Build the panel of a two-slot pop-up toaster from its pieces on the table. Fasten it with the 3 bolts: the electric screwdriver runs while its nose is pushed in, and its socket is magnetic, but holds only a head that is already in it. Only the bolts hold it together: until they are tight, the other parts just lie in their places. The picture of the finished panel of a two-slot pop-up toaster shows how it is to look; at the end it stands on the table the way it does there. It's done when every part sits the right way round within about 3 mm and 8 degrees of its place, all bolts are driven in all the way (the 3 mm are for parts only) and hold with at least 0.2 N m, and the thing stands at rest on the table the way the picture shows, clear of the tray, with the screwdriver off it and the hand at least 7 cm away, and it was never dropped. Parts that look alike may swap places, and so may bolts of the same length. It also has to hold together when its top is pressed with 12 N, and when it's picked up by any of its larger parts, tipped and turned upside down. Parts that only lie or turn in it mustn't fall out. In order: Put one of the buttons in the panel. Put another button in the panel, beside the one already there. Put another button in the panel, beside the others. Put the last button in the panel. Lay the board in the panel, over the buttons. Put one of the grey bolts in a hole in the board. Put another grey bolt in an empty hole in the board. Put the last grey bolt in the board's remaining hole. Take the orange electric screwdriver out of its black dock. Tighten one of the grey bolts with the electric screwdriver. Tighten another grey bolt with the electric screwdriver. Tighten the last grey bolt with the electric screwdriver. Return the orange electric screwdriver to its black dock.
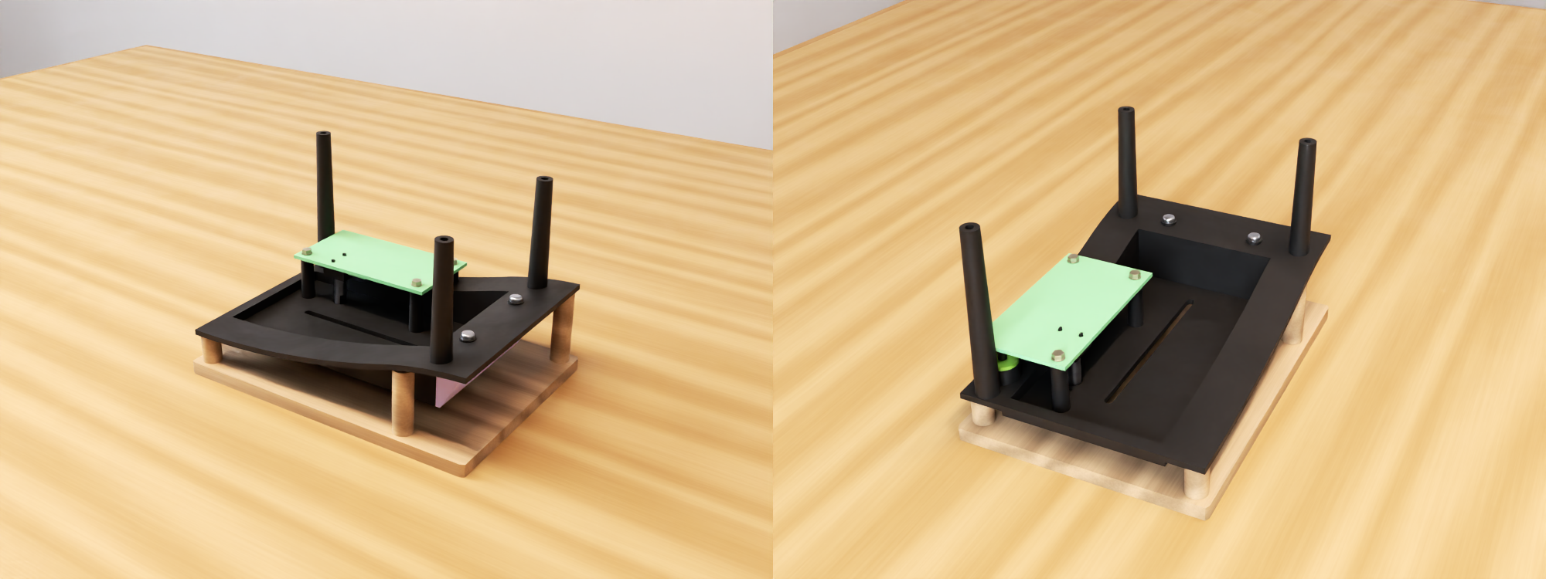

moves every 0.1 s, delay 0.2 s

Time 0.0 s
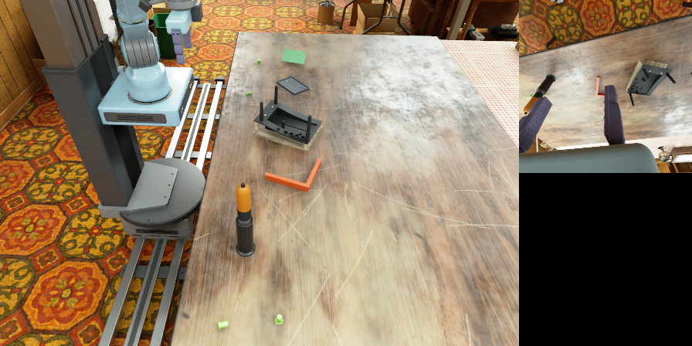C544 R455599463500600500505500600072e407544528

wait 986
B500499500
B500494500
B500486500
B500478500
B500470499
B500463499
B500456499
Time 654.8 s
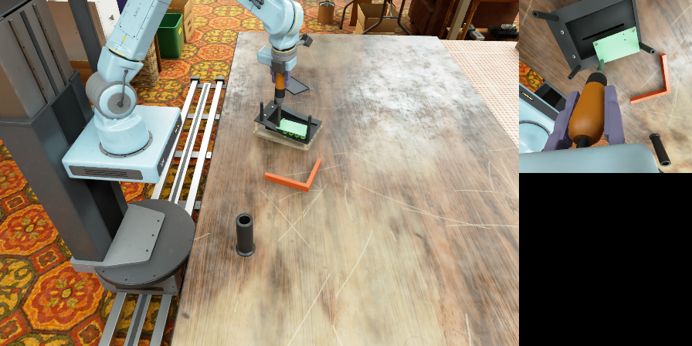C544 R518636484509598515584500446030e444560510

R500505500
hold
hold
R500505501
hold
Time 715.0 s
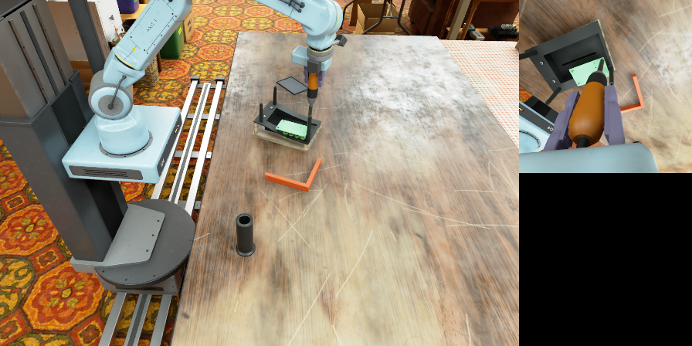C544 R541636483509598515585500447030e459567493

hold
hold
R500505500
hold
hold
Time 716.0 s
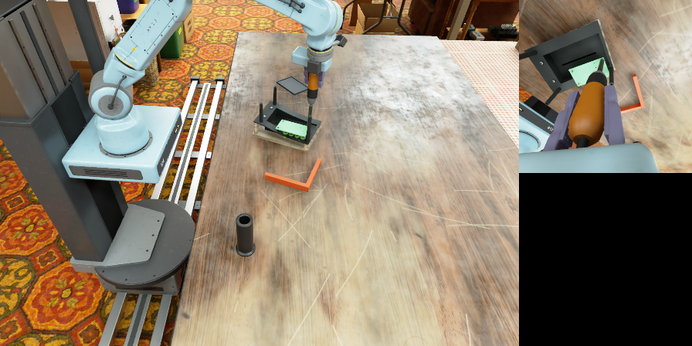C544 R541636483509598515585500447030e459567493

hold
hold
hold
R501505500
hold
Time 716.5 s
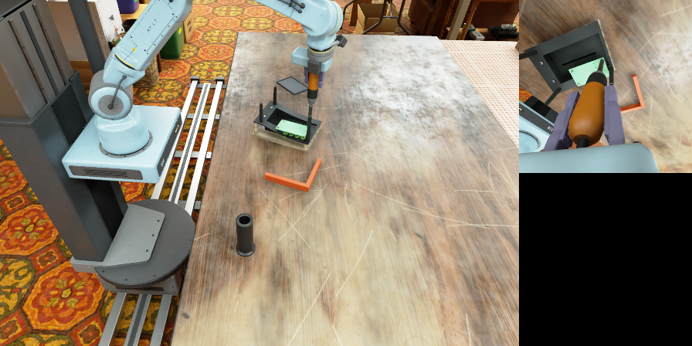C544 R541636483509598515585500447030e460567493

hold
hold
R500505500
hold
R501505500
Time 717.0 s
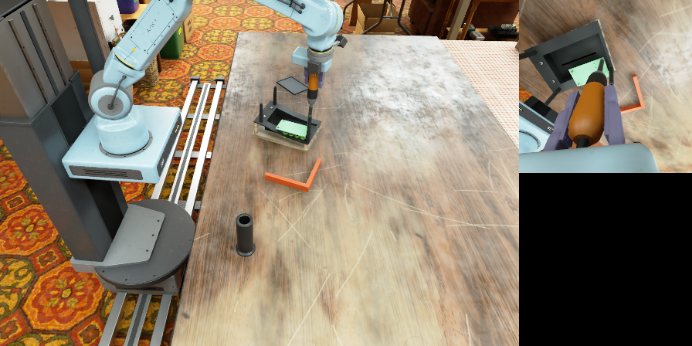C544 R541636483509598515585500447030e460567493

hold
hold
hold
R500506500
R500506500
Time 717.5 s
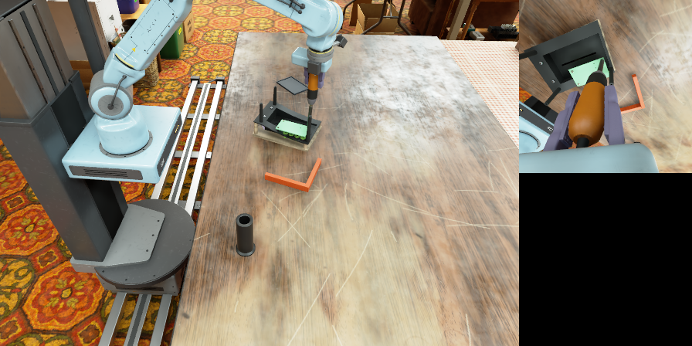C544 R541636483509598515585500447030e460567493

R501505500
hold
hold
hold
hold
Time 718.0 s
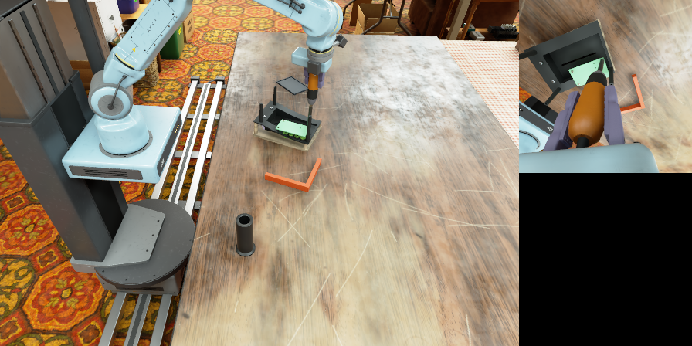C544 R542636483509598515585500447030e460567493

R500505500
hold
hold
hold
R501506500
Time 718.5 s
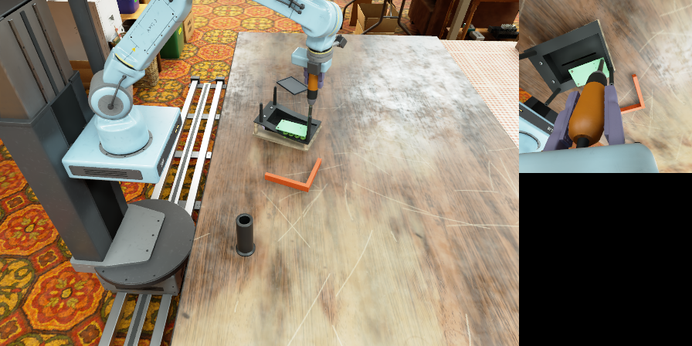C544 R541636483510598515584500446030e460567493

hold
hold
R501505501
hold
hold
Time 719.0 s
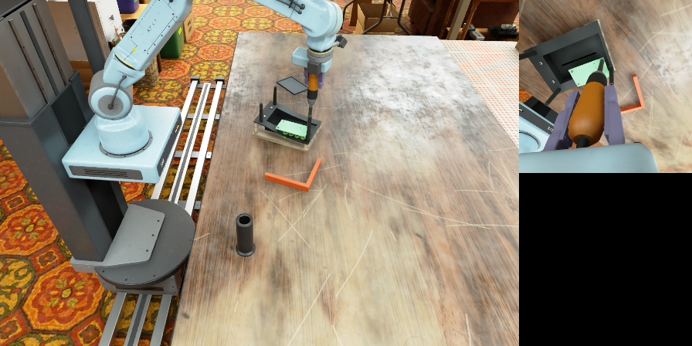C544 R541636483509598515584500446030e460567493

hold
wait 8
Re499499496
hold
hold
hold
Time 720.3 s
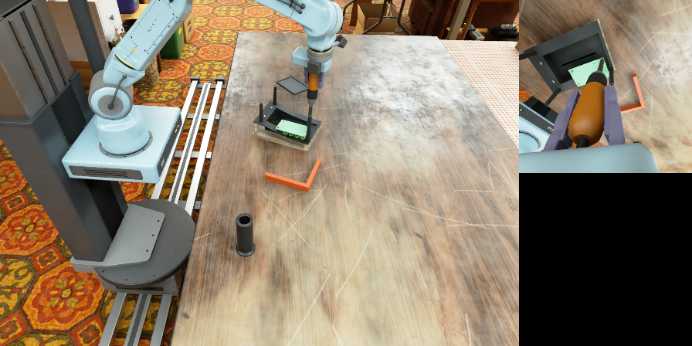C544 R541636483509599515584500446030e459567492

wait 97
R500504499500500499500
R499500498
R496498497502500496500
R491500494503500493500
R488500493504500490500
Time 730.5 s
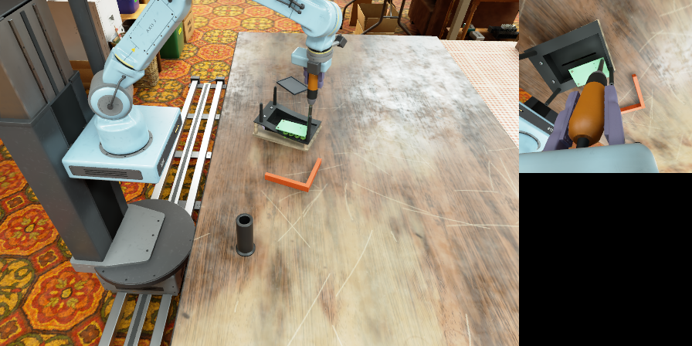C544 R541636482510598516584500446030e458565491

R489502493504500490500
R490502493504500491500
R489502493504500490500
R488503493504500490500
R487504492504501490500
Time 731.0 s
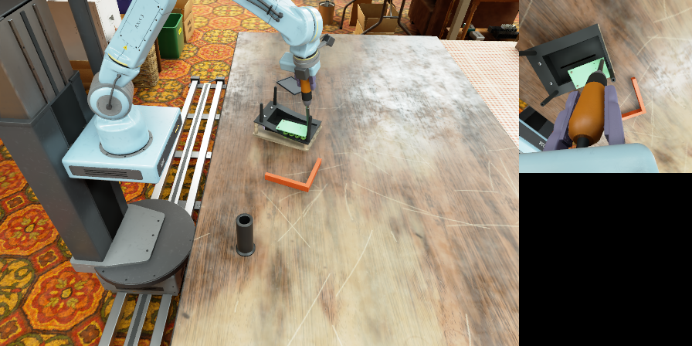C544 R535636479527593525584490446030e447557485

R489503493503501492500
R490499495501500494500
R492490496501500496500
R492477496
R490471490500495501500
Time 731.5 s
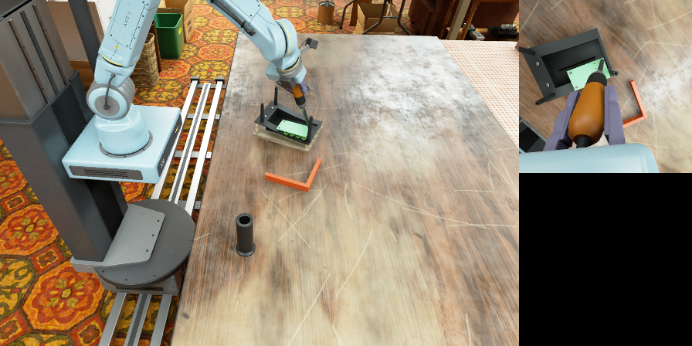C544 R529637475542586531581480444030e439552480

R487472480499487502500
R484478467498479503500
R481485457497472504500
R481492451496469504500
R480495449496468504500
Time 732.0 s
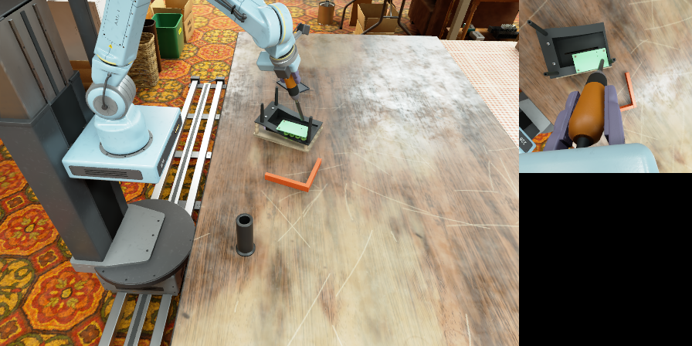C544 R522623464531587537592482465030e436551473

R480496449495468504500
R481497449495468503500
R481496451495469502500
R482496452495469501500
R482495452494468500500
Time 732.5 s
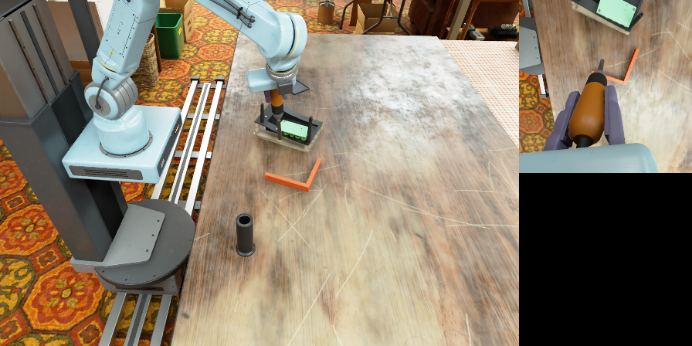C544 R511621437502592539596488524030e443557458

R482495452494467500500
R481495453494468500500
R481495453494468499500
R481496454495468498500
R479498454495468497500
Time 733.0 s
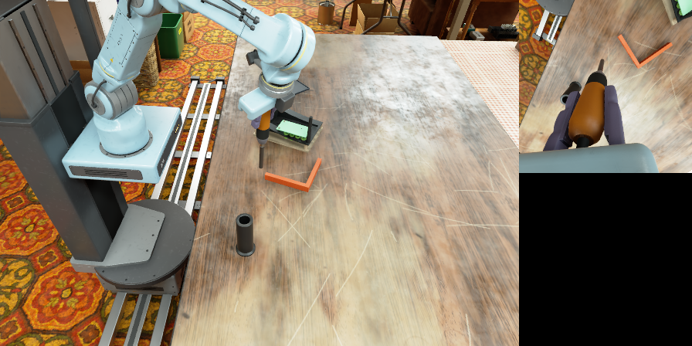C544 R501618412483596523565493575030e444562447

R480499456495470496500
R483498458496472496500
R487497465497477497500
R491497477498485498500
R495498489499492499500
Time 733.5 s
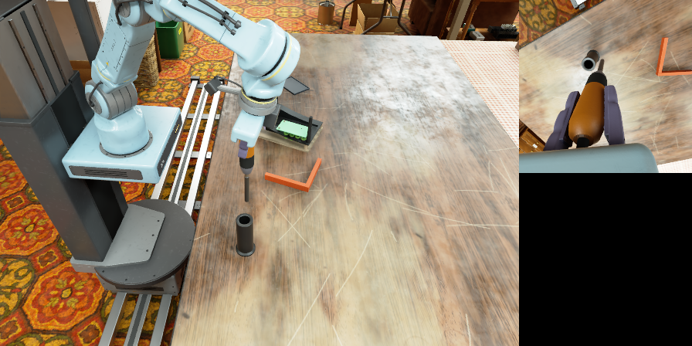C544 R492617388482598505515498599030e440563439

R498499496499497499500
hold
hold
hold
hold
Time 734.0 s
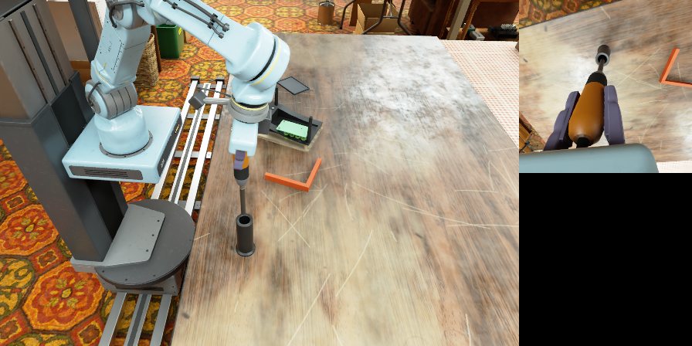C544 R490616383483599501504499600030e439562438

hold
hold
hold
hold
hold
R500499500
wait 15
R500501500
R501506499
R502511499
R502515499
R501517500
R500519500
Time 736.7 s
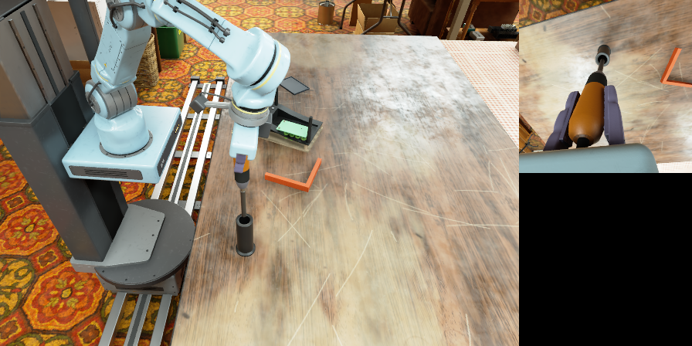C544 R490620383483599501505499600030e439563437

R500523500
R500530500
R500534500
R500533500
R500529500
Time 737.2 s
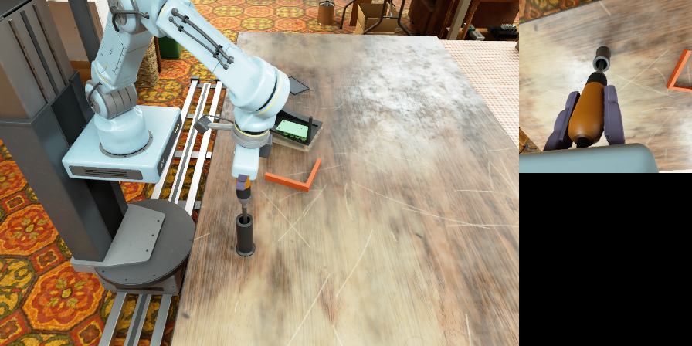C544 R490634383483599501505499600030e441565436

R500521500
R500513500
R500509500
R500507501
hold
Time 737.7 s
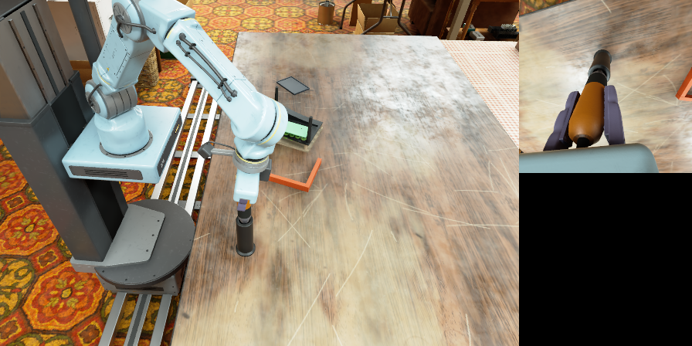C544 R490646383483599501505499600030e443568434

hold
hold
hold
Re504500503
hold
hold
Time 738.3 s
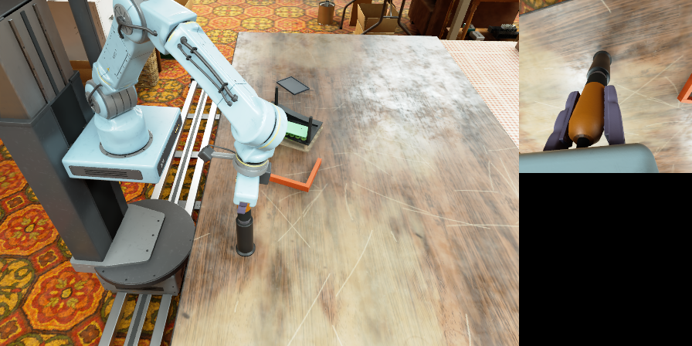C544 R490648383483599501505499600030e444568434

R500500500500500500516
hold
hold
hold
hold
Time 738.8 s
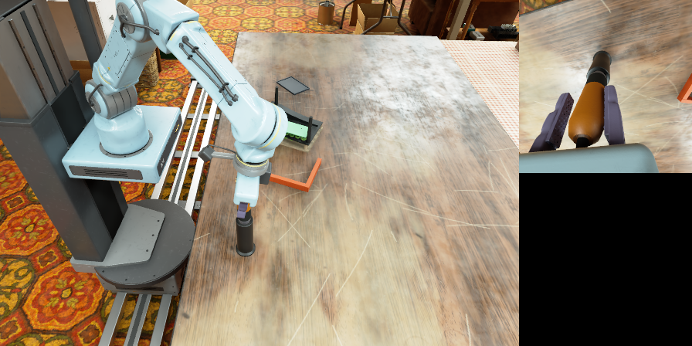C544 R490648383483599501505500600046e444568435

R501497501
R501493502
R503485502
R504477501
R504467501
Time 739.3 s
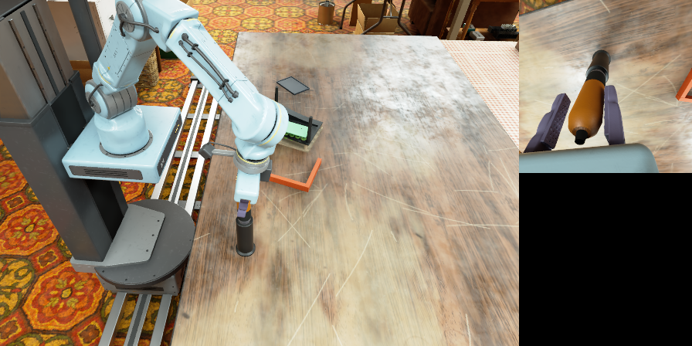C544 R491644384483599501505500600046e444567436

R503458500
R496458500
R488466501
R487476501
R491485500
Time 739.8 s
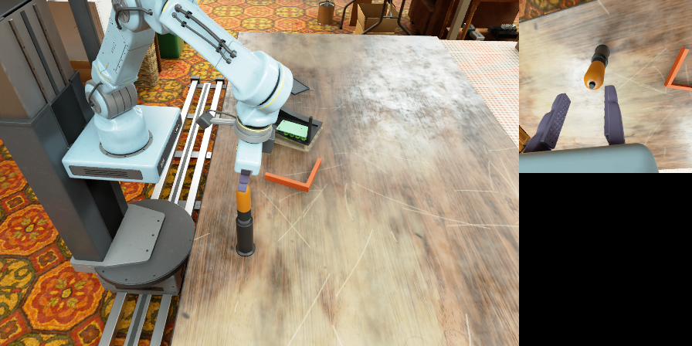C544 R490624384483599501505500600046e440563439

R496493500
R498498500
hold
hold
R500500500
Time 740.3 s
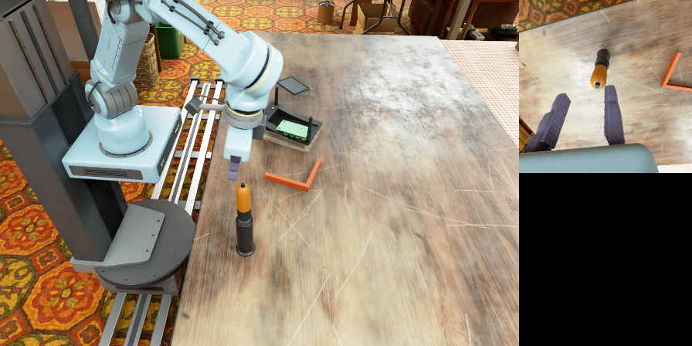C544 R487620384483599501505500600046e438561440

hold
hold
hold
hold
hold
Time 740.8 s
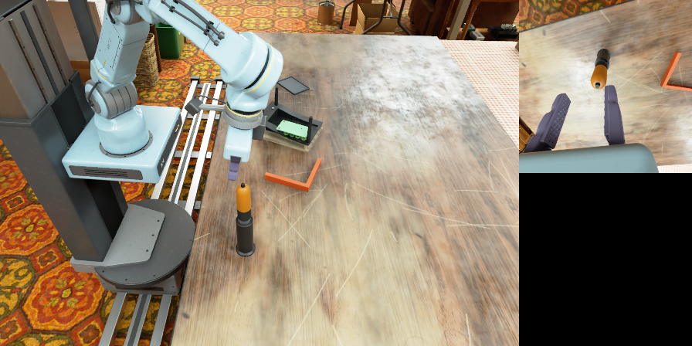C544 R487620384483599501505500600046e438561440

hold
hold
hold
hold
hold
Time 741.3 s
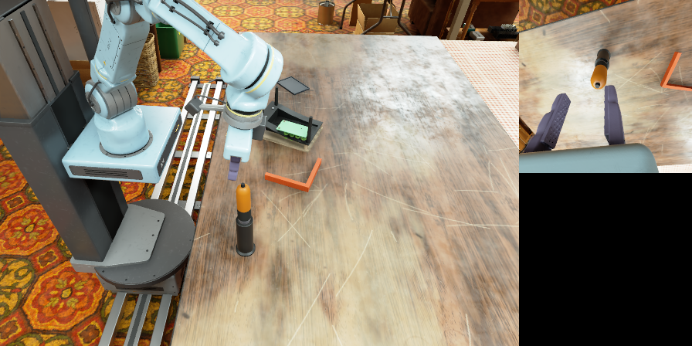C544 R487620384483599501505500600046e438561440

done
